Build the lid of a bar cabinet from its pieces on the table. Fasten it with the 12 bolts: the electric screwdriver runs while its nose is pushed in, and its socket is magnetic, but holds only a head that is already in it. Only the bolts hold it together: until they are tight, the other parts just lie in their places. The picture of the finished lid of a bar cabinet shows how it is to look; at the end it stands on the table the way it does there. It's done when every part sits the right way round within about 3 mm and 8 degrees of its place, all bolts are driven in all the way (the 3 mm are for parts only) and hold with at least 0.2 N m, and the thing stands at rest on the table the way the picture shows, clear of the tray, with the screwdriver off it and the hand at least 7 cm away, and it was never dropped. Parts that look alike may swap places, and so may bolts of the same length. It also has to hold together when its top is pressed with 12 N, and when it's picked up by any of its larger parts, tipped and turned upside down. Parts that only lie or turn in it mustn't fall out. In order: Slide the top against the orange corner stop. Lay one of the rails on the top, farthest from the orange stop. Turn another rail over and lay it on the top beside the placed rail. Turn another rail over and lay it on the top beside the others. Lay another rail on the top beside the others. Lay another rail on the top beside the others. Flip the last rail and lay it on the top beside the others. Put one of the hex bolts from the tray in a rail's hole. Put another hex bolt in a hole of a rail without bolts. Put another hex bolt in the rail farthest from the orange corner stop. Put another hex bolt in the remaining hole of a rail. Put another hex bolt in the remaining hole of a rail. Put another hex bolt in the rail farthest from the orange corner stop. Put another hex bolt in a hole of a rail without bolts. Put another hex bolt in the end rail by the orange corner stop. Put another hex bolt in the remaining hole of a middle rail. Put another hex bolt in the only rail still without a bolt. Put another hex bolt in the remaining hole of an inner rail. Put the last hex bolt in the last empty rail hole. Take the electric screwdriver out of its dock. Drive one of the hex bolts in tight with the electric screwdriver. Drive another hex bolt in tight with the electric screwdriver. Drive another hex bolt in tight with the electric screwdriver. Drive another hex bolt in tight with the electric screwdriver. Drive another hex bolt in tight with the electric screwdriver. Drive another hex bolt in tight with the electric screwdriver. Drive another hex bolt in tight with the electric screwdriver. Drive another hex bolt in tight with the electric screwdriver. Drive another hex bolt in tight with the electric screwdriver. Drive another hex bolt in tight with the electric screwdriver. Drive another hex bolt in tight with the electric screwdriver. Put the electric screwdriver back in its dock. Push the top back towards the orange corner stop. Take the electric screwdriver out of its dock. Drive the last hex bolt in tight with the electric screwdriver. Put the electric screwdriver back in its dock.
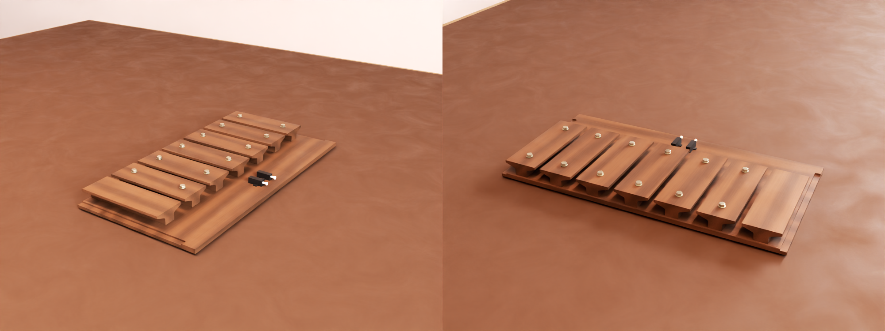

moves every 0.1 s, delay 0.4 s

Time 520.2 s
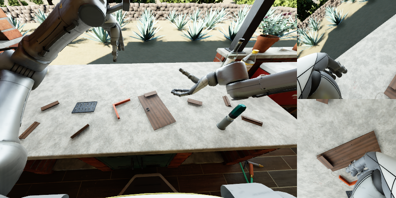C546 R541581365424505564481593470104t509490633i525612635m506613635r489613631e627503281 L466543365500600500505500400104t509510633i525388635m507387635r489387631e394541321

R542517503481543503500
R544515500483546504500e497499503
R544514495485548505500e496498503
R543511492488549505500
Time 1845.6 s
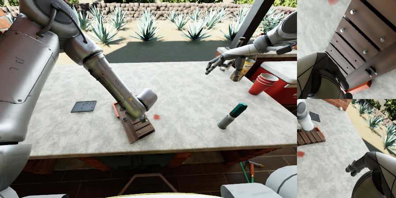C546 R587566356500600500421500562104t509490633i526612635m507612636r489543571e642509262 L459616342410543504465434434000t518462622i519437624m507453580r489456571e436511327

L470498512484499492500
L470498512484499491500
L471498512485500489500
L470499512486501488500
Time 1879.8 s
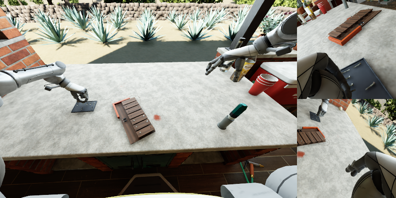C546 R587566356500600500421500562104t509490633i526612635m507612636r489543571e643509262 L382630369500598482401497487000t519456622i520444623m507453574r489455565e368548301

L533486488490501515500t499498499
L533486489491501515500t499498499
L532490487492501516500t499498499
L533490487493500517500t499498499r500500501
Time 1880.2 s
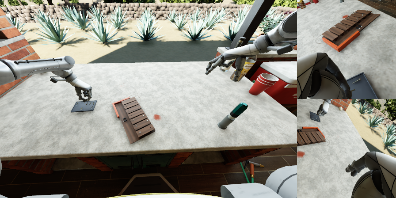C546 R587565356500600500421500561104t509490633i526612635m507612636r489543571e643509262 L392622365483594470403479490000t519456622i520444623m507453575r489456567e370537302

L534491487495500518500t499499499
L533492487497500518500t499499499
L531494487500500517500t499498499m500500501e528483515
L530495487503500517500t499498500
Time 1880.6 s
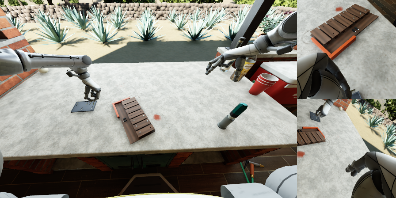C546 R587566356500600500421500561104t509490633i526612635m507612636r489543571e643509262 L405617360461582458410456496000t519456622i520444623m507453575r489456567e377530308

L530494487505500517500t499498500
L530494487506499517500t499498499
L529495487508499516500t499499499
L530495487509500515500t499499499e534484510
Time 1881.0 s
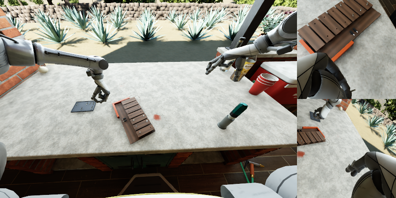C546 R587566356500600500421500561104t509490633i526612635m507612636r489543571e643509262 L418614355441567456426433497000t519456622i520444623m507453576r489456568e388522314

L529496487511500514500t499499499
L527498487513500513500t499498499
L526499487514500511500t499498499
L526499487514501510500t499498500
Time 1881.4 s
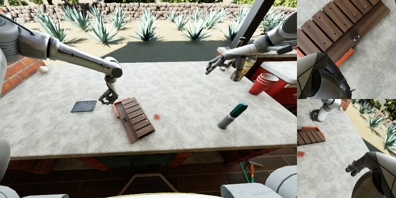C546 R587566356500600500421500561104t509490633i526612635m507612636r489543571e643509262 L431611350425554461446417488000t519456622i520444623m507453576r489456568e400514319

L526500487515501509500t499498500e539490505
L526500486516501508500t499498499
L526499486517501507500t499499499
L526500486517502505500t499499499
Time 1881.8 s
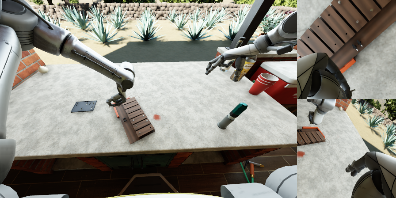C546 R587566356500600500421500562104t509490633i526612635m507612636r489543571e642509262 L442610345416545471462412471000t519456622i520444623m507453576r489456568e415508322

L526500486517503504500t499499499
L525500486517503503500t499498499
L525501486517503501500t499498499
L525502487518503500500t499498500
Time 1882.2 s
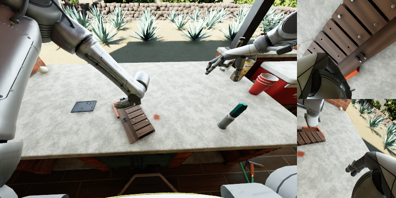C546 R587566356500600500421500562104t509490633i526612635m507612636r489543571e642509262 L454611340410540483472417451000t519456622i520444623m507453576r489456568e431503323

L525503487518504498500t499498500
L525504486517505497500t499498499e538505495
L525504486516506496500t499499499e535509496
L525504486516506495500t499499499e524520502
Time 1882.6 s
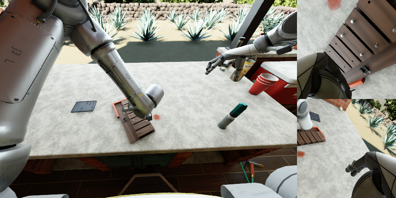C546 R587566356500600500421500561104t509490633i526612635m507612636r489543571e642509263 L464611336408539496473430434000t519456622i520444623m507453576r489456568e448502323

L526506485516507494500t499499499
L526507485515507493500t499498499
L527506484514507492500t499498499
L527507484514508491500t499498500
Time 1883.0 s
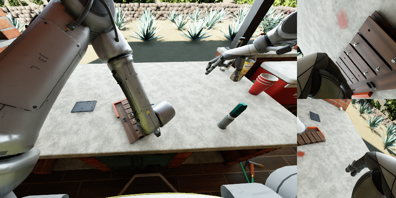C546 R587566356500600500421500562104t509490633i526612635m507612636r489543571e642509263 L477613331411542516464453419000t519456622i520444623m507453576r489456568e463505321

L525508485514508491500t499498500e529524494
L523509486513508492500t499498499e518534501
L517512490510506494500t499499499e508540506
L510516494506504496500t499499499e502539508
